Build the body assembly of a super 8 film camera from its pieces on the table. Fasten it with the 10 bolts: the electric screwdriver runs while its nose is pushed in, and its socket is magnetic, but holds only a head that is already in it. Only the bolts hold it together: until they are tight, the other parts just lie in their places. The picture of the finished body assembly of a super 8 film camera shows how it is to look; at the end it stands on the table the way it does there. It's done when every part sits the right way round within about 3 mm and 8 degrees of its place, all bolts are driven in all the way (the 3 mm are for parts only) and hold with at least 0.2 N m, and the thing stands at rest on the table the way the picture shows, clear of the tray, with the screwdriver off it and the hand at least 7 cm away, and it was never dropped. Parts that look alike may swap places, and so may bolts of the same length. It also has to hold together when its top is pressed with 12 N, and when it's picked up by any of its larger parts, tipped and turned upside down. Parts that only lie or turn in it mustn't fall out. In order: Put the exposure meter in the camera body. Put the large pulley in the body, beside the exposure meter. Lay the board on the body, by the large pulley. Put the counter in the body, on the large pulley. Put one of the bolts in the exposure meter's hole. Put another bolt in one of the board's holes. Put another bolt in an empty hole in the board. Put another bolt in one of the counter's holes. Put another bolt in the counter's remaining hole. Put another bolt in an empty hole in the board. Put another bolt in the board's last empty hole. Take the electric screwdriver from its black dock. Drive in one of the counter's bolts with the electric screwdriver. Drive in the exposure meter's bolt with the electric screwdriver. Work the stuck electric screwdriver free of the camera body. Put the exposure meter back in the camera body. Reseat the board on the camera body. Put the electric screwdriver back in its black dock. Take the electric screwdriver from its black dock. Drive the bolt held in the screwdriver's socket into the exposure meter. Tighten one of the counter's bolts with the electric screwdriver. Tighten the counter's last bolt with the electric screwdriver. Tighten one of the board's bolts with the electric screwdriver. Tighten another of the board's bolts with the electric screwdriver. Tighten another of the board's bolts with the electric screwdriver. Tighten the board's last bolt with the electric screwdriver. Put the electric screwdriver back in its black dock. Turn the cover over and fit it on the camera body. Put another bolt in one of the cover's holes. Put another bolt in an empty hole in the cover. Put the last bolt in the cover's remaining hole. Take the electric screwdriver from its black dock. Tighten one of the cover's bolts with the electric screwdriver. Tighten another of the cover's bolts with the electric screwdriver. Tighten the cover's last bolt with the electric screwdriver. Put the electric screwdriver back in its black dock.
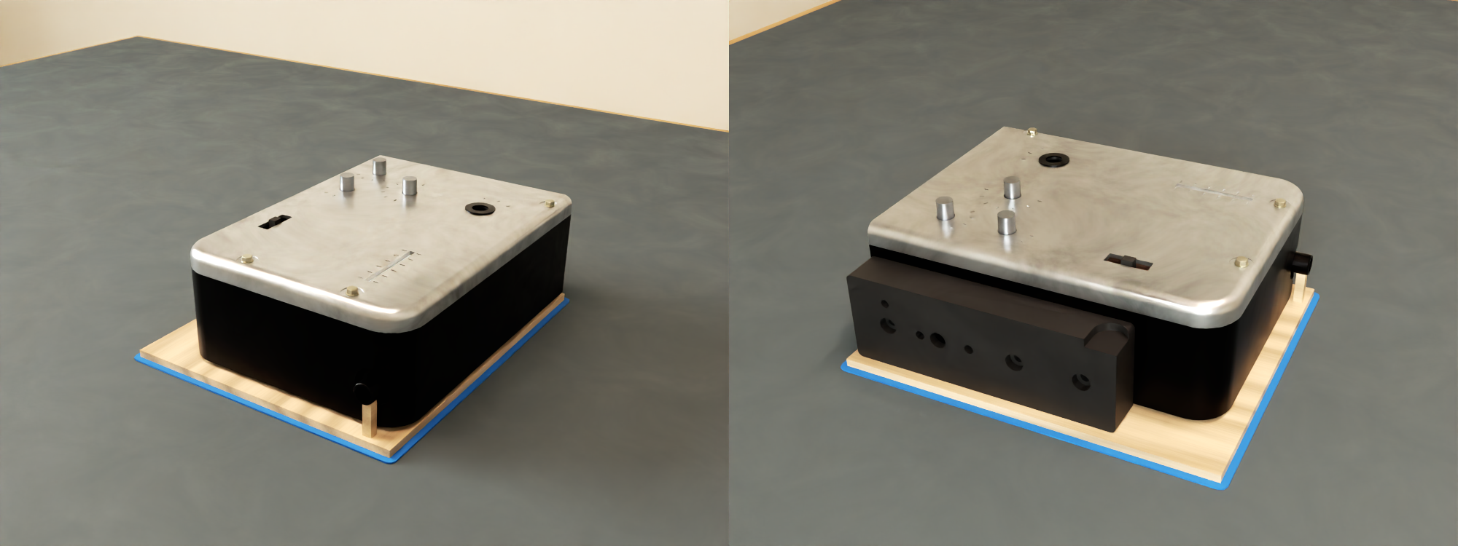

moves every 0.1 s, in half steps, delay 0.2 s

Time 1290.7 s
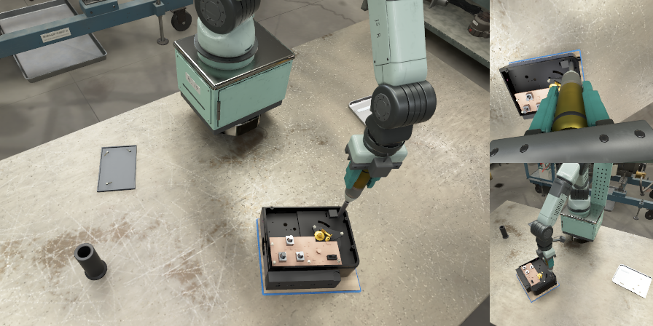C553 R571655355503600503600497506034e547544412

hold
hold
hold
hold
